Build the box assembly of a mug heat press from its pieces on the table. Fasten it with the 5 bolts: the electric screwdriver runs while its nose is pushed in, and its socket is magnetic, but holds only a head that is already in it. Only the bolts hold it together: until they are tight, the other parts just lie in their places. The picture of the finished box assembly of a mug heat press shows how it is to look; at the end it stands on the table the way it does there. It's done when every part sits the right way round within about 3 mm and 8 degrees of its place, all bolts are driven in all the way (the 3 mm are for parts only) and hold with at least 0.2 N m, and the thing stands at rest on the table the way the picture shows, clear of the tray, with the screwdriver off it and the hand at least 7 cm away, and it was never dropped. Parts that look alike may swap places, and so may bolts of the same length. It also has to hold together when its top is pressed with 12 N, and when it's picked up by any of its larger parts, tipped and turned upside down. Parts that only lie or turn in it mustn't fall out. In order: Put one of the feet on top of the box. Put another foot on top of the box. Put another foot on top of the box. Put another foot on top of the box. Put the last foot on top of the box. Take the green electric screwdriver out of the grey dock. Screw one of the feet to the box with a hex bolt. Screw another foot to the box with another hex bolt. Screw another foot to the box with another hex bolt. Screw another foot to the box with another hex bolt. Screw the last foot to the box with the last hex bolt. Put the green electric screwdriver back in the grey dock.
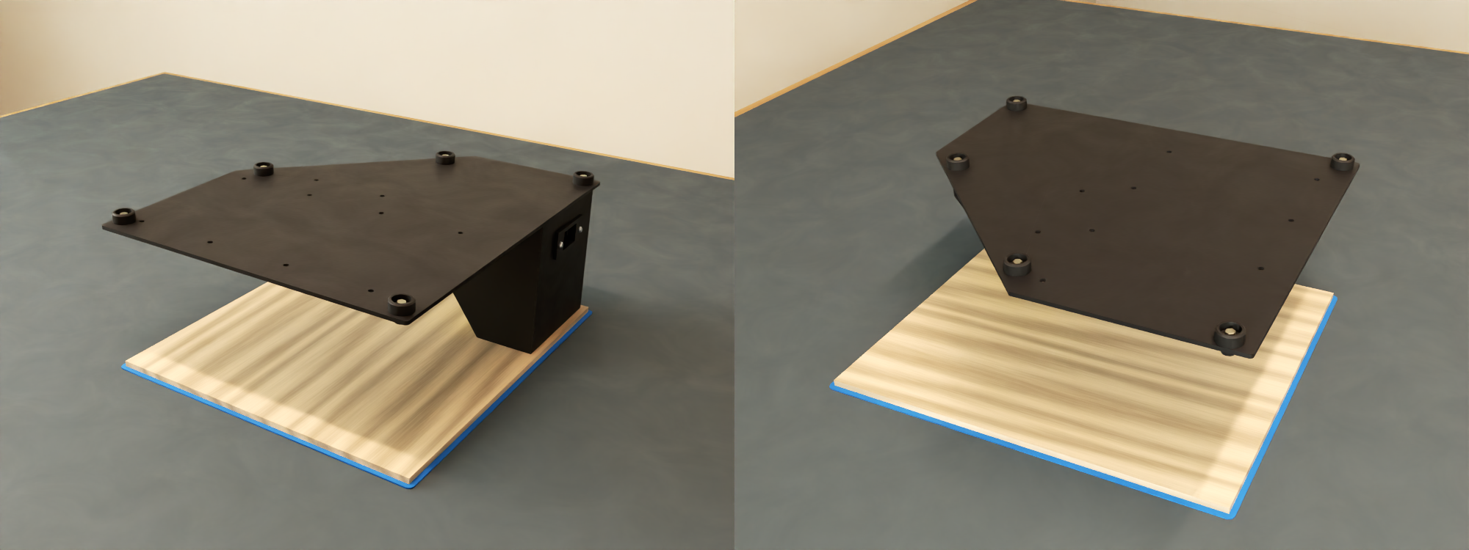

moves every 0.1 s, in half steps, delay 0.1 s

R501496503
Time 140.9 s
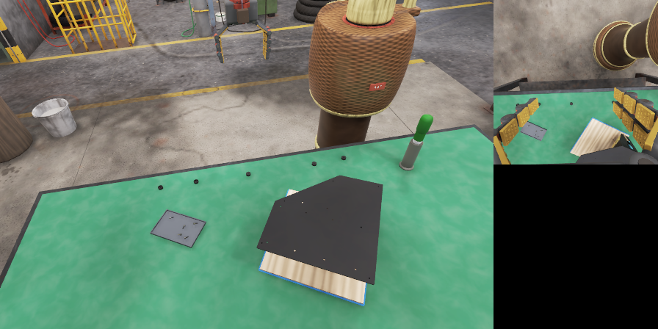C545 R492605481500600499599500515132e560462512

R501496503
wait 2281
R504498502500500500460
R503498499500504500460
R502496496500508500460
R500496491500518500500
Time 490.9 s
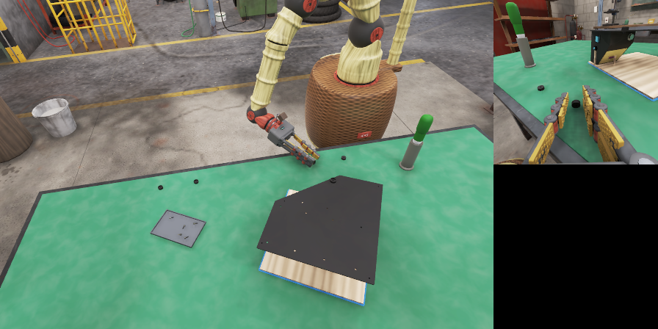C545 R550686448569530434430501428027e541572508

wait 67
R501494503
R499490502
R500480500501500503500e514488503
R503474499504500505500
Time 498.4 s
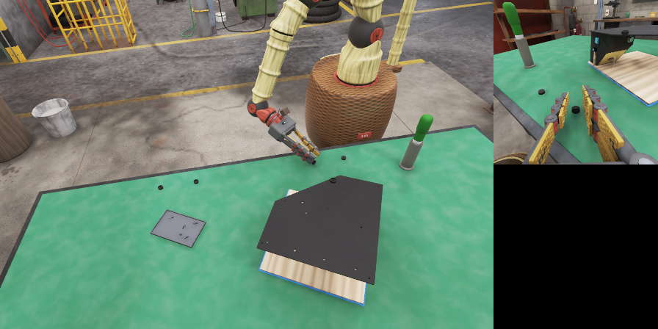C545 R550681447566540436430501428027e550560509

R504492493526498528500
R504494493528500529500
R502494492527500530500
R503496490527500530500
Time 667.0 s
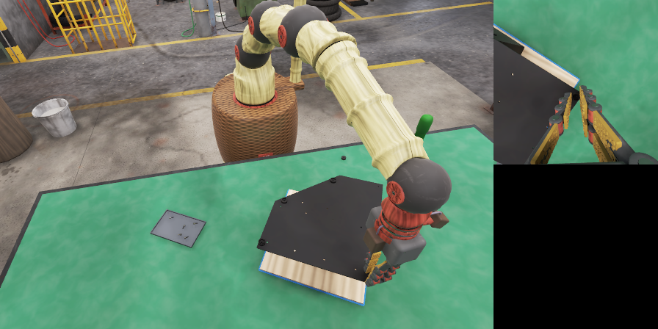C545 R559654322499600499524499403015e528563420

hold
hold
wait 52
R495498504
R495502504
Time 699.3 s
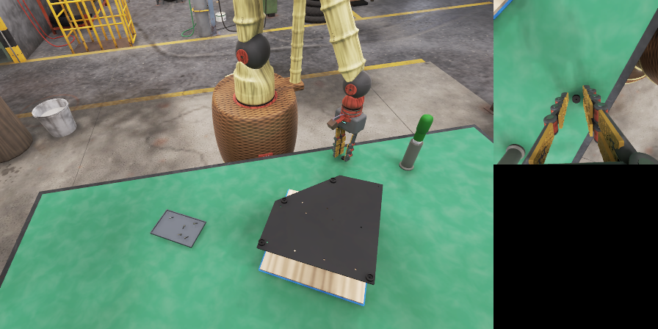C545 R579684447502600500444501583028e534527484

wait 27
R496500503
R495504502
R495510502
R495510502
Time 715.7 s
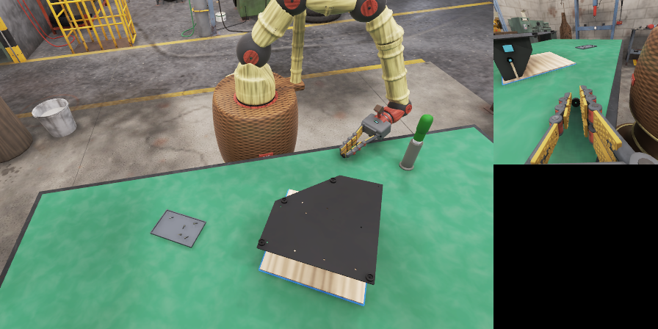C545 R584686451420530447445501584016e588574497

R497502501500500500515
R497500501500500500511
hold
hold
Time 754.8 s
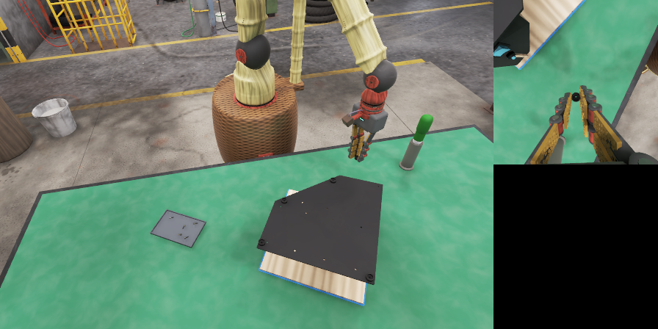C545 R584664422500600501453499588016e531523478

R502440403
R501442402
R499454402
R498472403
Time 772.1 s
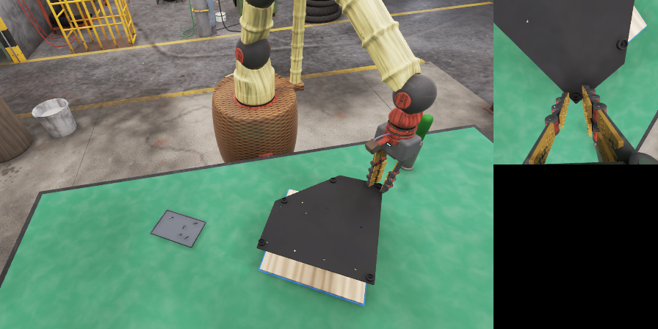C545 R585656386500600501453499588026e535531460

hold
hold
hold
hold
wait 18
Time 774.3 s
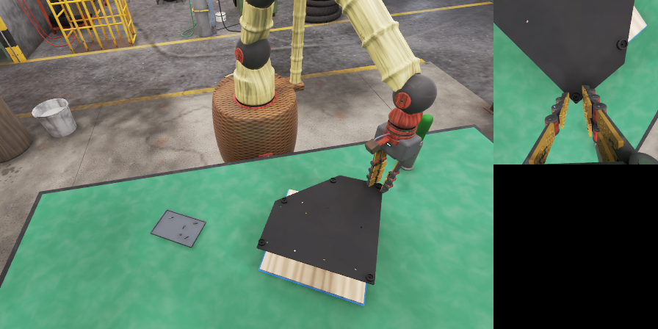C545 R585656386500600501453499588026e535531460

hold
hold
hold
hold
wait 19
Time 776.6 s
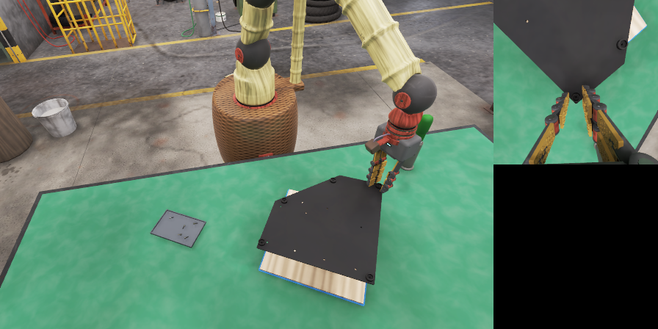C545 R585656386500600501453499588026e535531460

hold
hold
hold
hold
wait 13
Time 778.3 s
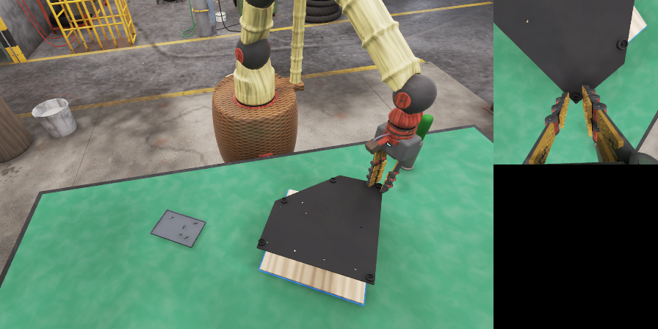C545 R585656386500600501453499588026e535531460

hold
hold
hold
hold
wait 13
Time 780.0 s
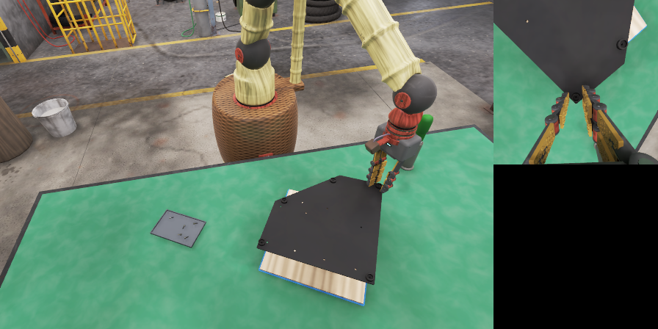C545 R585656386500600501453499588026e535531460

hold
hold
hold
hold
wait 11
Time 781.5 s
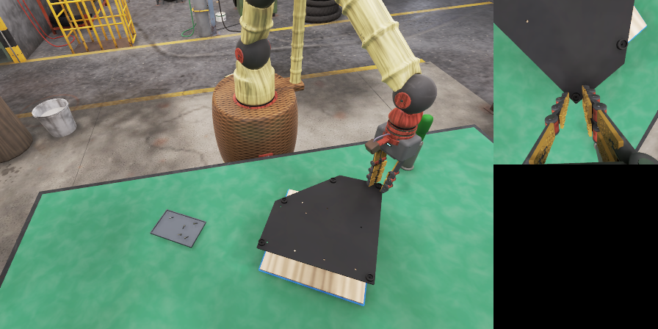C545 R585656386500600501453499588026e535531460

hold
hold
hold
hold
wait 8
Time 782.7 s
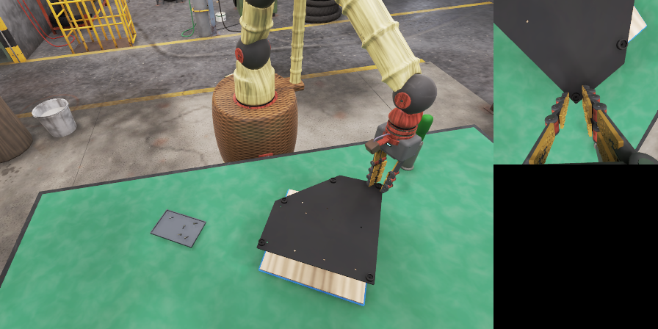C545 R585656386500600501453499588026e535531460

hold
hold
hold
hold
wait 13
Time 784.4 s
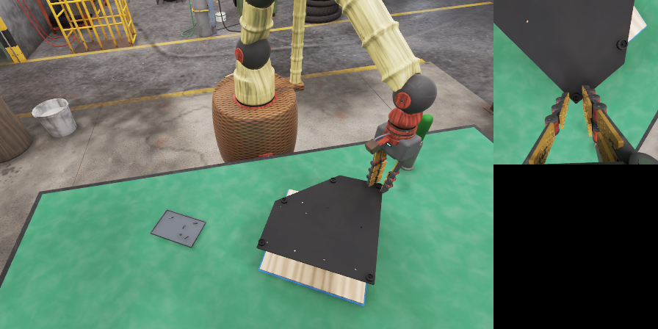C545 R585656386500600501453499588026e535531460

hold
hold
hold
hold
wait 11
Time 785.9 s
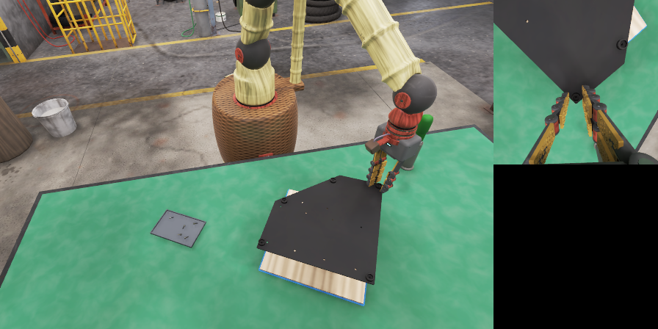C545 R585656386500600501453499588026e535531460

hold
hold
hold
hold
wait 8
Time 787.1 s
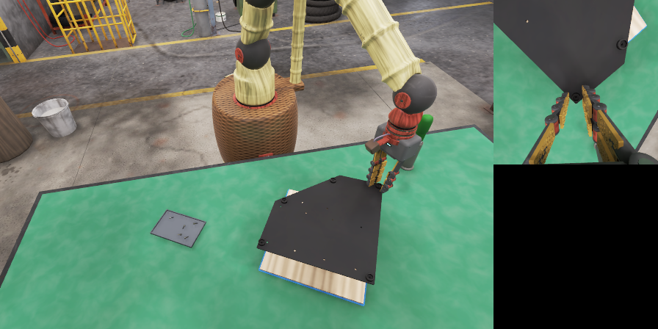C545 R585656386500600501453499588026e535531460

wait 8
R497492501
R499486502
R504474509499498502500
R511464517497496505536
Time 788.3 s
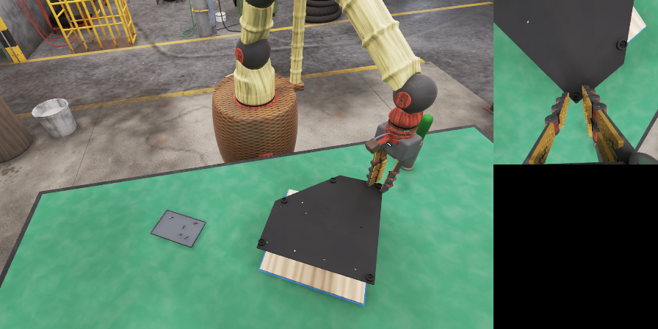C545 R585655386500600501453499588026e535530461

R522456530492492511500
R536454542489490517500
R549456556486486522500
R558456566483482527500
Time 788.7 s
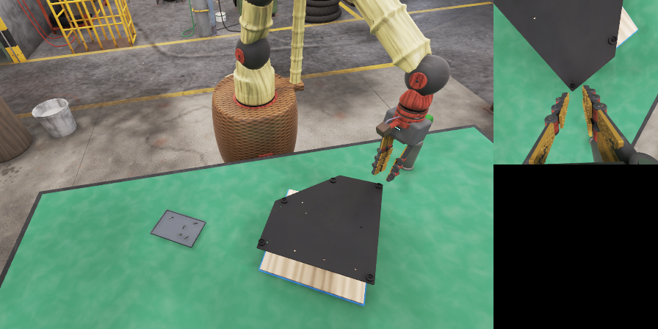C545 R591647392491599495448500585034e539526469

R562456570480480528500
R561456572480480528500
R559458571478482527500
R560460569479482525500
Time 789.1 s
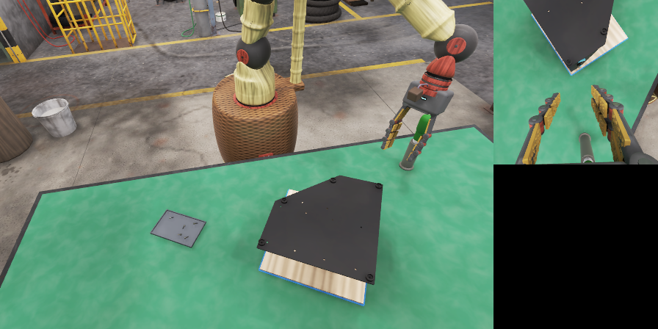C545 R604639407474594479437500577062e548526479

R559460571478480524500
R557462575476480523500
R558462577473482524500
R562462575473482524500
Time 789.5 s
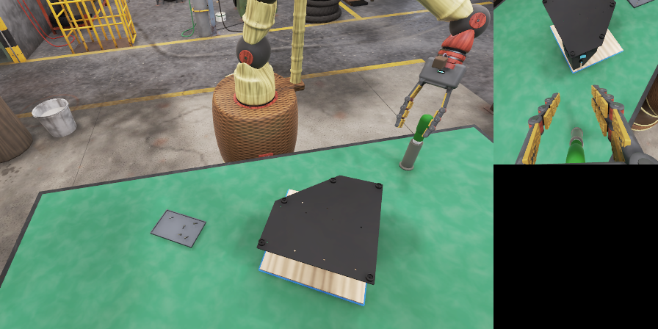C545 R617631422463584460427500568062e557527490

R562468575474480522500
R557480575472480521500
R552500572473482520500
R550520568473482520500
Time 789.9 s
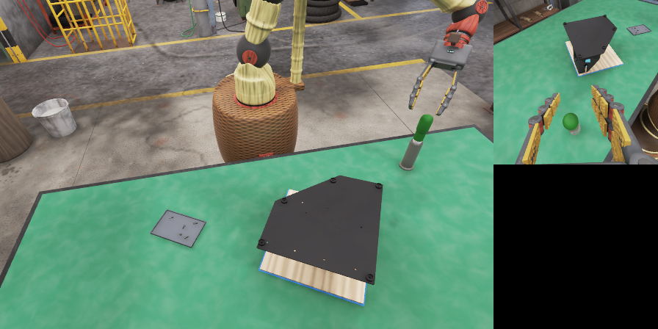C545 R630626437458567439418501558062e568533500

R544540558475484516500
R532554545477486513500
R518554526485490508500
R505546507490492506500
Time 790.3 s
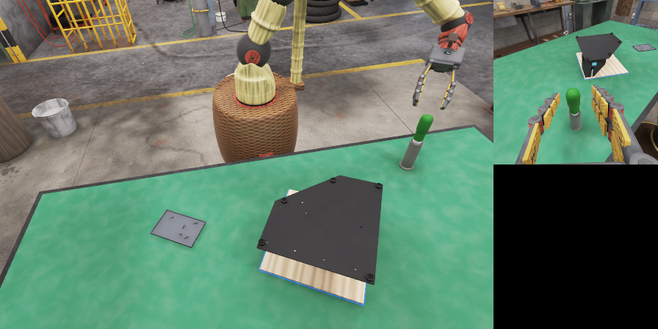C545 R639635448458551425413500549062e579543507

R497528496e518536501
R493516492
R494504494
R496496498
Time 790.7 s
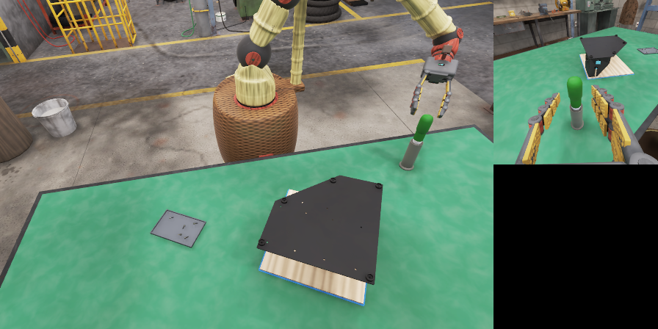C545 R639641447459548423412500547062e580547507

hold
hold
hold
hold
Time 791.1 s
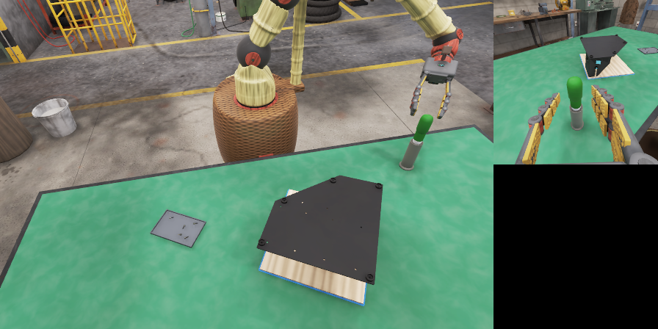C545 R639641447459549423411500547062e580547507

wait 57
R497498501
R496500495
R493502487
R487508477
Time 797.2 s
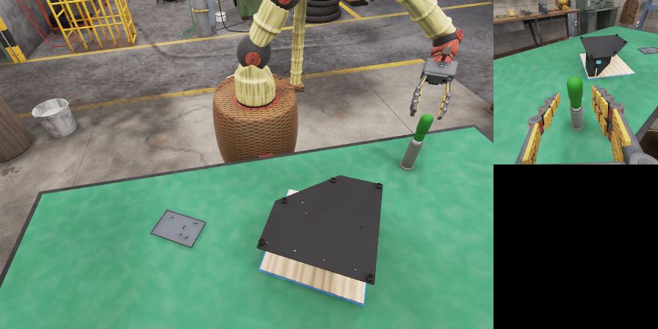C545 R639642446459549423412500547062e580547506

R484514471
R483518468
R484516471
R486512476
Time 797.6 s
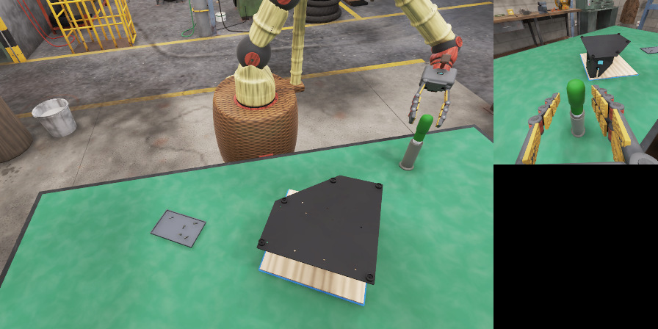C545 R636646439459549423412500547062e580548503

R486506483
R491502488
R492500493
hold
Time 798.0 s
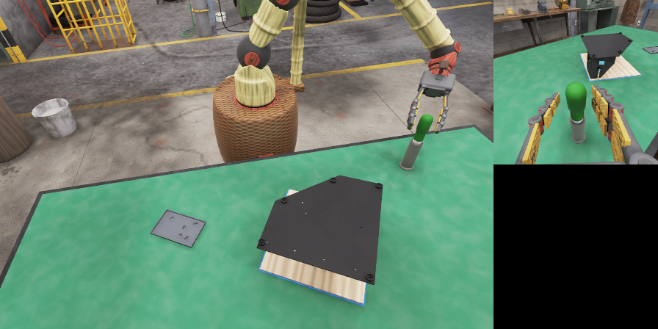C545 R634647436459549423412500547062e579548502

hold
R499496502500500500460
R497496501500500500460
R497496501500500500460
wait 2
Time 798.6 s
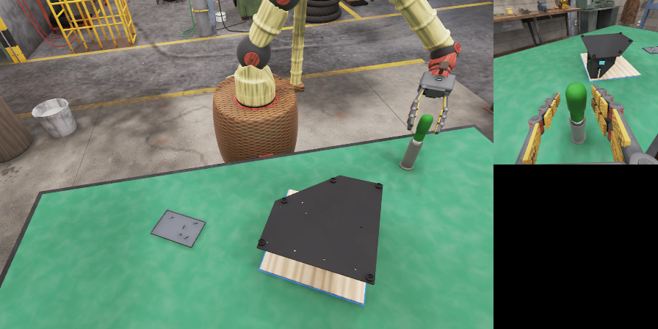C545 R634648436459549423411500547053e579548501

R497496501500500500460
R497496501498500499460
R499496502498500499490
R499496502500500500490
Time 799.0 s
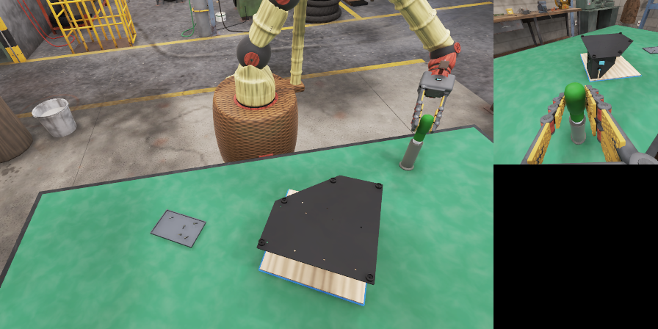C545 R634647436459548422411500547036e579548502

R499496502500500500490
hold
hold
hold
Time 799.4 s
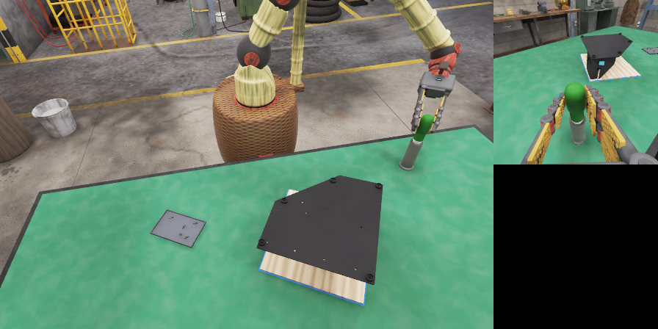C545 R634647436459548423412500547036e580549502

hold
hold
hold
hold
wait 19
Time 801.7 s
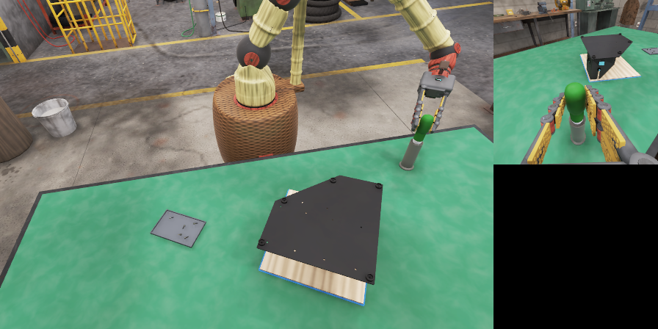C545 R634647436459548422412500547035e580549502

hold
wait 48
R499492502
R501482503
R499466502
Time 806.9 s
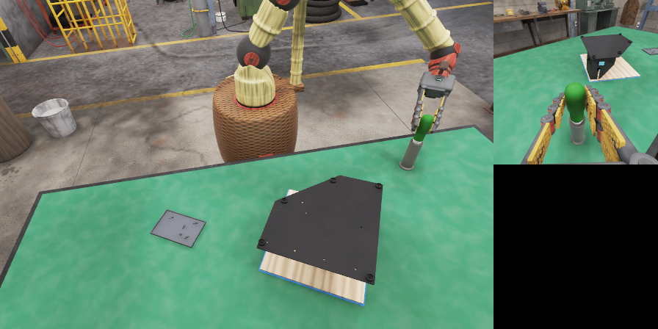C545 R634647436459548423412499547035e579548502

R497446501
R495430502
R497414501
R500404500
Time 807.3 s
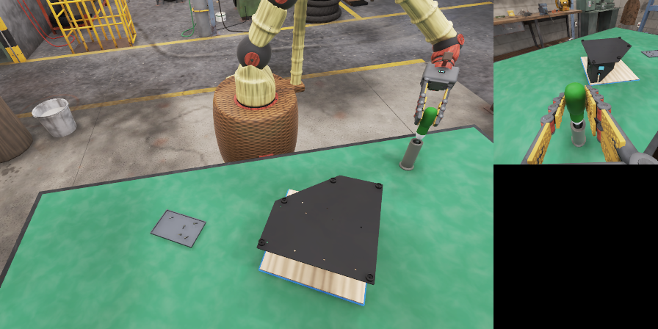C545 R634637436460549422411500546035e574541502

R497402496501500498500
R492406493504498497500
R476420485509496496500
R459434471515492492500
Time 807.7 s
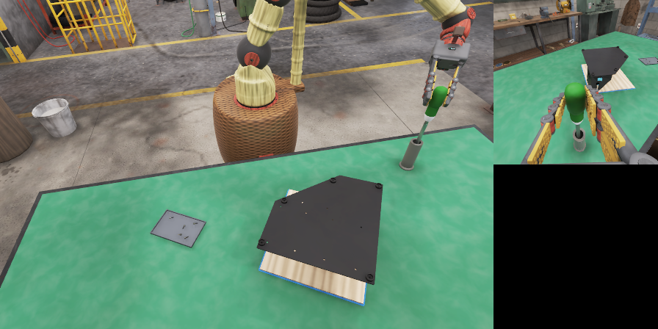C545 R633619435461551423411500545035e565532502

R442450452524488490500
R431466439530484487500
R426478430537482486500
R427486426540480485500
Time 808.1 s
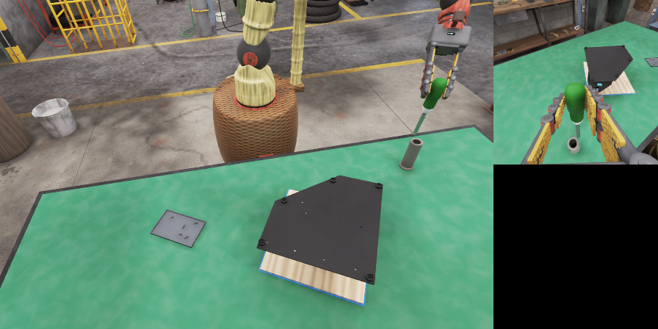C545 R622610424473566430407500537035e545519499

R431490422542480486500
R430496419542480489500
R434502416544478490500
R438510418546476491500
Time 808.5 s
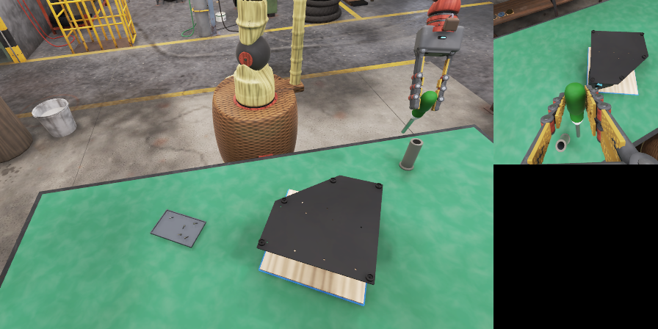C545 R608610408488586451403499523035e530514492

R444518419548476492500
R449528422549476495500
R453538427549474497500
R455546432551474498500
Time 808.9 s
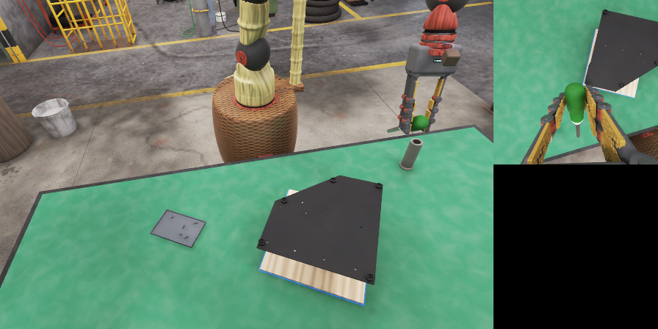C545 R597615391498598482400499506035e531517475

R458546443547476501500
R464544458543478501500
R474532472533482502500
R482520483521488503500
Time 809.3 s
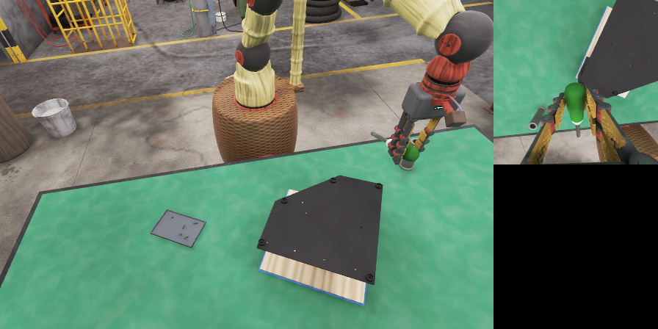C545 R589625379498599515401499489035e536530454

R489508494512494502500
R493502501
hold
hold
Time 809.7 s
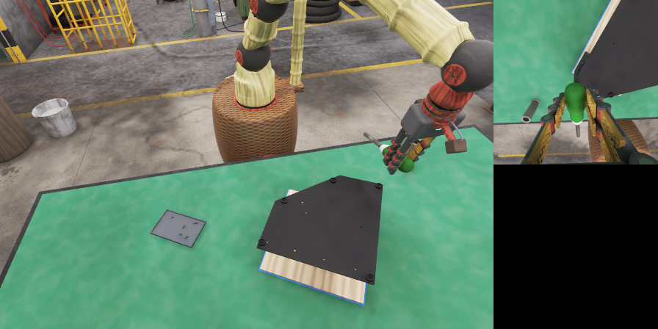C545 R588628377496597523401499485035e537533450

hold
hold
hold
hold
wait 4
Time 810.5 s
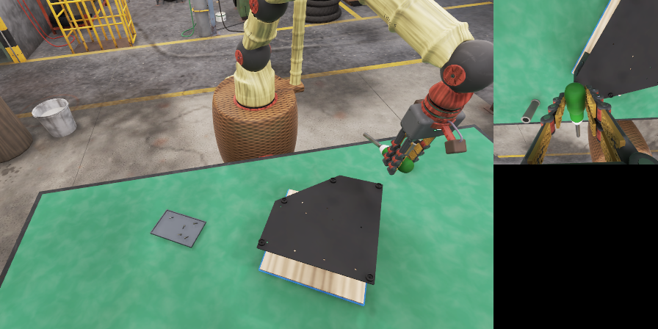C545 R588628377496597522401499485035e537533450

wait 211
R489494499500502500500
R475496496500506500500
R450498491499510502500
R427500488498516504500
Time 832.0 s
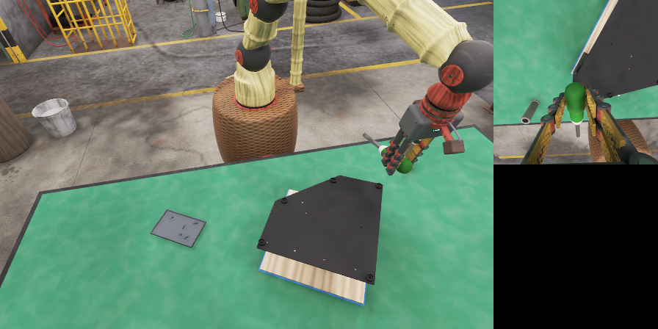C545 R585628376496597522401499488035e535532450

R407502486497520505500
R396504482497522505500
R390504484497524505500
R390502484496526507500
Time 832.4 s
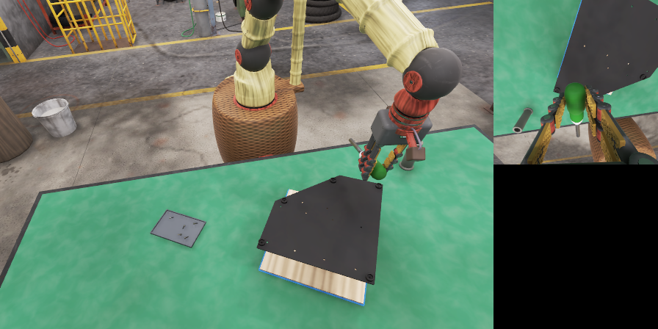C545 R566630373496598520400496502035e525528451

R390502485496526507500
R388502484496524507500
R389500487498524508500
R389500490498524508500
